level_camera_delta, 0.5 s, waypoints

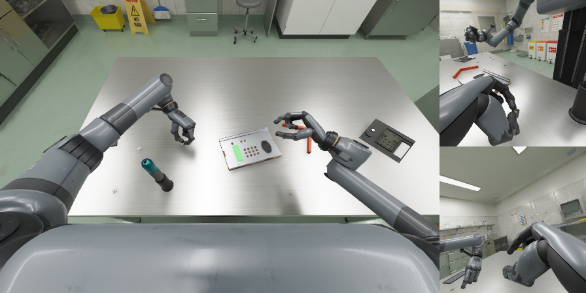R 198 441 329, -92 38 11, -11 -52 84, 11, tips 17 27 123, 25 66 125, 6 44 75, -13 40 67. L -145 582 352, -3 84 -54, -96 13 26, 0, tips 17 -36 108, 25 -56 110, 6 -45 64, -14 -43 57. Base. Head 0 60. Camera 648, 0 87 50, 100 0 0

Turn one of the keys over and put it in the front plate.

R451514502529502495499t501501500i500500500m500500500r500500500 L548480505448456511500t501495498i500505497m500500500r500500500 E499500
